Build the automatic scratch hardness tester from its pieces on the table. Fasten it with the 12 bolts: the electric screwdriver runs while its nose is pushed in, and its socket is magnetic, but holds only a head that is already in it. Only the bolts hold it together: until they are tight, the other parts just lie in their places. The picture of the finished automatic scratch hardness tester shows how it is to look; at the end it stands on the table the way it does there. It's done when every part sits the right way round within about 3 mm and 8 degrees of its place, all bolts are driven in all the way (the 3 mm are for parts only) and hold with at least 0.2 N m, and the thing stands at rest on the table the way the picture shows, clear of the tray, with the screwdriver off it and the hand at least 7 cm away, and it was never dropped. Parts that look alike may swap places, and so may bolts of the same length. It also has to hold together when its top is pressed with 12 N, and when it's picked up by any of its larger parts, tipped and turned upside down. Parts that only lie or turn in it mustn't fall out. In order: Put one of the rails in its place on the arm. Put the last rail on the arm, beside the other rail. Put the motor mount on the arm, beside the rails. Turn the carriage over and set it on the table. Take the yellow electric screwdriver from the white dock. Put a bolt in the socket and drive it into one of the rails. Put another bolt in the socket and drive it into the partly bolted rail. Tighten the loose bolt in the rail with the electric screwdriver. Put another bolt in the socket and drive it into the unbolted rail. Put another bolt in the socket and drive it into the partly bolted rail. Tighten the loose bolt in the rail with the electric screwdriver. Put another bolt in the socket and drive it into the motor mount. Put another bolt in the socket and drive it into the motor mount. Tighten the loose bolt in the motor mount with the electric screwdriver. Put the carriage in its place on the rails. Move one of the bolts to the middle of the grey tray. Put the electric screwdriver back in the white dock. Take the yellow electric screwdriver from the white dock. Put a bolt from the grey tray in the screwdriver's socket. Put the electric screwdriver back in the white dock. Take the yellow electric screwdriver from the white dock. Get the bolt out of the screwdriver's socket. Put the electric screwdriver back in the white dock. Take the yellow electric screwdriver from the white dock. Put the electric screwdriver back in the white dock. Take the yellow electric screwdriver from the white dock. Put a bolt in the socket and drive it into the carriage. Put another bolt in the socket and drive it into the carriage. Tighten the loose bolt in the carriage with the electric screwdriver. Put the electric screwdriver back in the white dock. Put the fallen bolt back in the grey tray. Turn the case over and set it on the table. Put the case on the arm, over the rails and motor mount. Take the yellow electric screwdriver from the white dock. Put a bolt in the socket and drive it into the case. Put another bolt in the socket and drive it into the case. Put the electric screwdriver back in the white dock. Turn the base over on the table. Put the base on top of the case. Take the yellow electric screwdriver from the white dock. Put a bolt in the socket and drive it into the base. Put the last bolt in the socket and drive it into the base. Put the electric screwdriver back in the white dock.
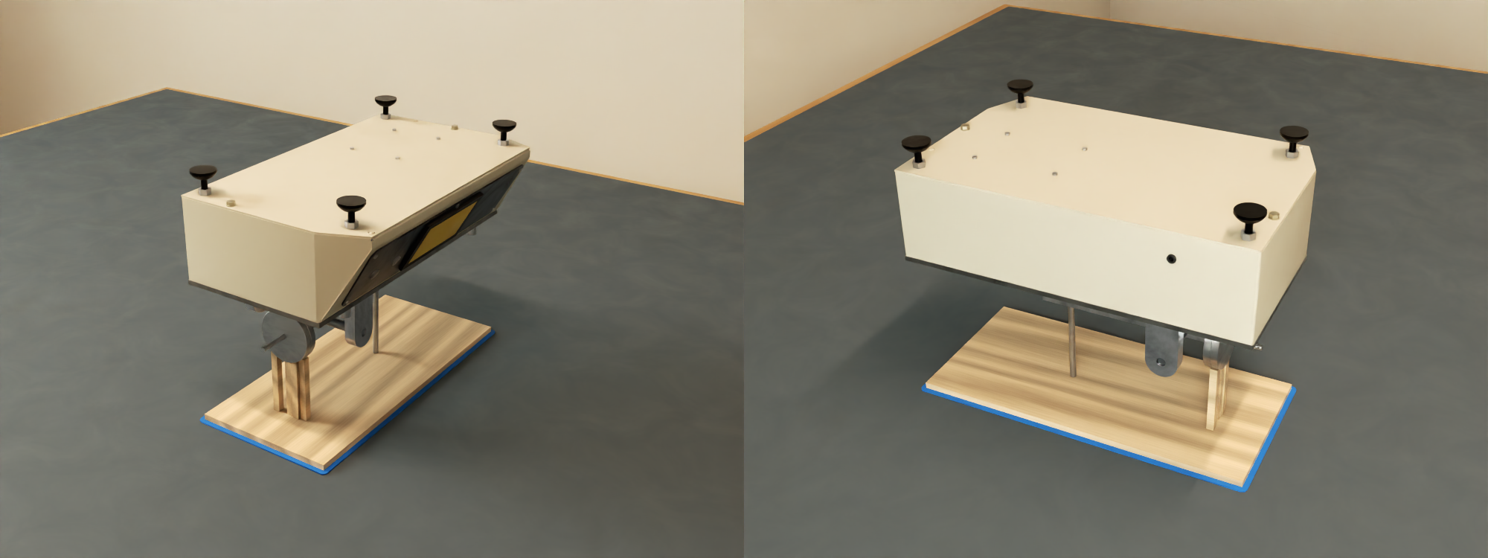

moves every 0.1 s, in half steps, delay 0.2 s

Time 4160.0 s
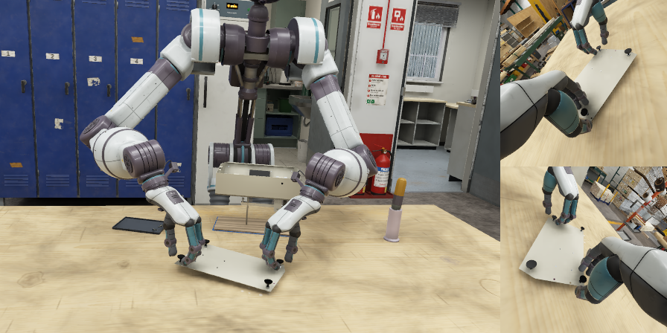C514 R461616505500600501579500439036t521530653i534586654m509586655e380568614 L524620513499600500574500567036t521470653i534414655m509414655e596581628

L502500500
hold
hold
hold
hold
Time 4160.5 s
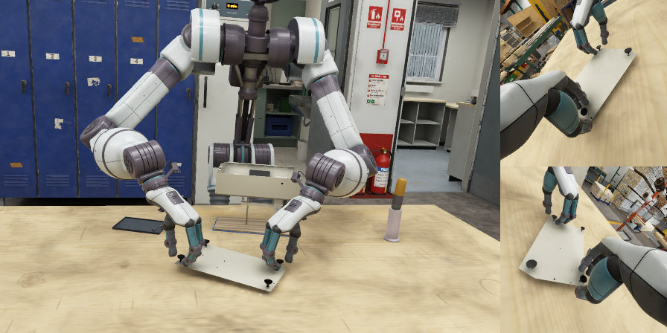C514 R461616505500600501579500439036t521530653i534586654m509586655e380568614 L525620513499600500574501567036t521470653i534414655m509414655e596581628

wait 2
Rt500503500i500499500m500497500 Lt500498500i500503500m500503500
Rt500505500i500496500m500495500 Lt500495500i500506500m500505500
Rt500505500m500495500 Lm500505500
Rt500504500i500496500m500495500 Lt500496500i500506500m500505500
Rt500504500i500496500m500495500 Lt500497500i500506500m500505500
Rm500495500 Lt500497500i500506500m500505500
Rt500504500i500496500m500494500 Lt500497500i500506500m500505500
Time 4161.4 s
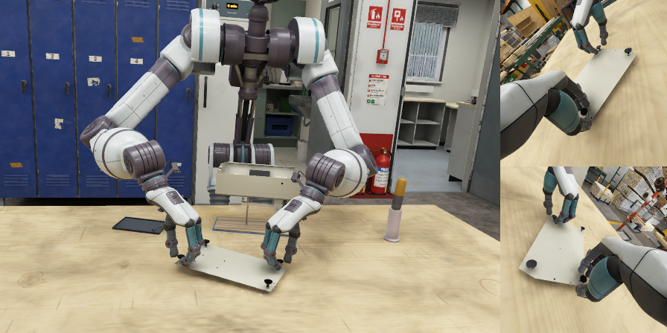C514 R461616505500600501579500439026t521535653i534582654m509581655e380568614 L525620513499600500574501567026t521466653i534420655m509419655e596581628

Rt500504500i500496500m500494500 Lt500496500i500506500m500505500
Rt500504500i500496500m500494499 Lt500496500i500501500m500505500
Rt500504500i500496500m500494499 Lt500496500m500506500
Rt500499500i500496500m500499500 Lt500496500m500506500
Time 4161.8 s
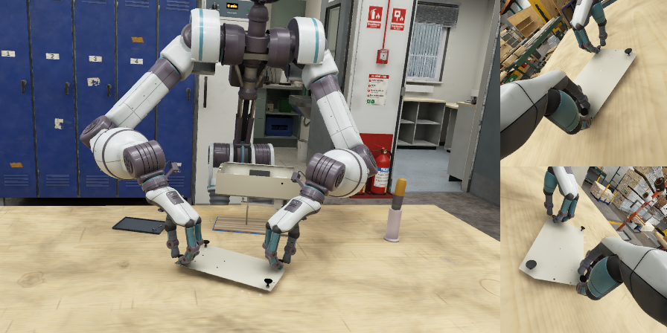C514 R461616505500600501579500439016t522539653i534578654m509574655e380568614 L525620513499600500574501567016t522462653i534426655m509425655e596581628

Ri500496500 Lt500499500m500501499
Ri500496501 Lt500497499i499505499m499501499
Rt500502499i500501500m500499499 Lt500493498i499508498m499503498
Rt500507499i499499499m500497499 Lt501489496i498509497m499505497
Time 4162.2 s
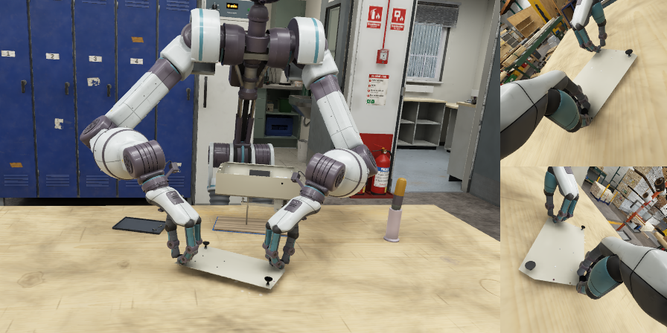C514 R461616505500600501579500439013t522539653i534573654m509572655e380568614 L525620513499600500574501567011t522459653i534426655m510430655e596581628

Rt500511497i499497498m500495498 L500500500t501490497
Rt501512497i499495498m500494498 Lt501489497m500505498
Li499508498m500504499
Ri499494498
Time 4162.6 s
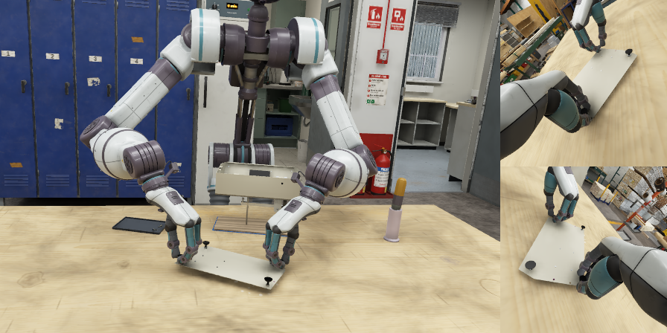C514 R461616505500600501579500439011t522541653i533573654m509571655e380568614 L525620513500600500574500567008t522458652i534428655m509431653e596581628

hold
Rt501511497
hold
hold
hold
hold
Ri499495499
hold
Rm499494497
hold
hold
hold
hold
hold
hold
Li498508497
Lm500503499
Rm500495498
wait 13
Rm499495498
hold
hold
Ri499495498
hold
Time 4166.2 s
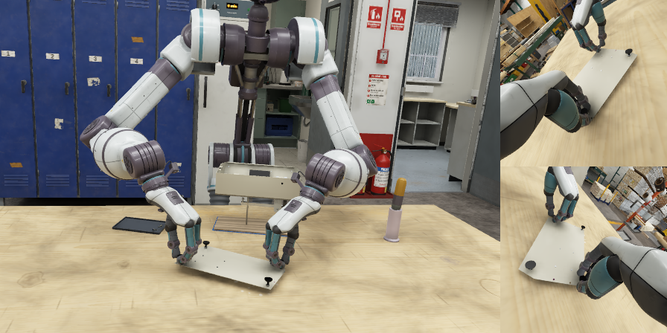C514 R461616505500600501579500439009t522541653i533572655m509570654e380568614 L525620513500600500574500567008t521458653i534428655m509431654e596581628

hold
hold
hold
hold
hold
hold
Lt500490497
hold
hold
Lt501490497
hold
hold
hold
Rt500511497
hold
hold
hold
Rt501511497
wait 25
Li498509497
hold
hold
hold
L500498500
R500494500 L500494500
R500488500 L500486500
R500470500 L500470500
R498454500 L500452502500500498500
R498436500 L500432502
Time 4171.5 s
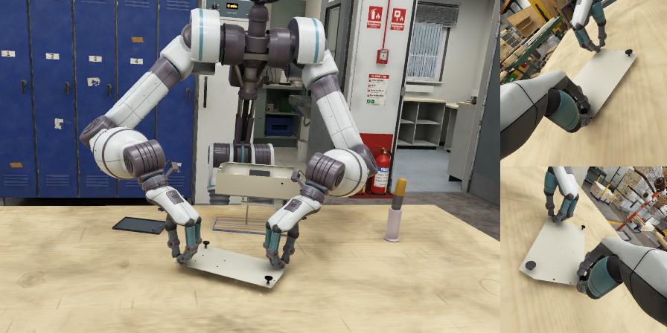C514 R461616505500600501579500439009t521542653i533572654m509570654e380568614 L525619513500600500574500567008t521458653i534428655m509431654e596581628

R498426500500500498500 L498420500
R498420500 L498414498500500498500
R498420502500500498500 L496412499
R500420502500500498500 L496412499502500498500m500502499
